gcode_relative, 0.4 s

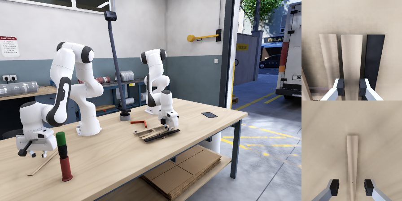R 325 -742 832, 0 0 -100, -70 -71 0, 46. L 494 69 802, 0 6 -100, 99 -12 0, 26. Camera 1359 -818 1316, -74 63 -23, 65 76 -3

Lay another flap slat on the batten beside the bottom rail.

T1 G91 G1 X0.3 Y0.2 Z0.0
T2 G91 G1 X0.2 Y1.9 Z-3.7 A0.0 B0.0 C0.0 S0.2
